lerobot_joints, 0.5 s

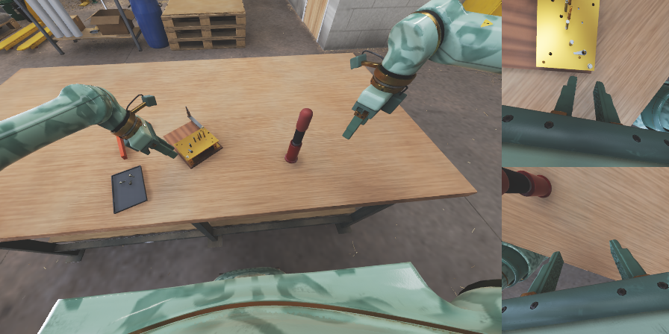R joints 119 62 -107 108 -115 103 -25, 487 -322 183, 1 0 -100, 61 -79 0, 70. L joints 80 56 -76 101 116 -80 4, 522 216 91, 7 -43 -90, -86 -49 17, 26. Torso joints 248. Base. Camera 175 -6 508, 54 -5 -84, -9 -100 0
{"right_j1.pos": 119.3, "right_j2.pos": 61.7, "right_j3.pos": -107.5, "right_j4.pos": 107.8, "right_j5.pos": -115.2, "right_j6.pos": 103.2, "right_j7.pos": -25.0, "right_grip.pos": 64, "left_j1.pos": 79.7, "left_j2.pos": 55.7, "left_j3.pos": -76.4, "left_j4.pos": 100.7, "left_j5.pos": 116.2, "left_j6.pos": -79.8, "left_j7.pos": 4.5, "left_grip.pos": 24, "t1.pos": 247.6, "forward.pos": 0.0, "left.pos": 0.0, "turn_left.pos": 0.0}

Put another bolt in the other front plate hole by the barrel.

{"right_j1.pos": 119.3, "right_j2.pos": 61.6, "right_j3.pos": -107.5, "right_j4.pos": 107.8, "right_j5.pos": -115.2, "right_j6.pos": 103.2, "right_j7.pos": -25.0, "right_grip.pos": 64, "left_j1.pos": 80.1, "left_j2.pos": 61.0, "left_j3.pos": -79.4, "left_j4.pos": 90.1, "left_j5.pos": 134.7, "left_j6.pos": -82.7, "left_j7.pos": 31.5, "left_grip.pos": 24, "t1.pos": 247.6, "forward.pos": 0.0, "left.pos": 0.0, "turn_left.pos": 0.0}
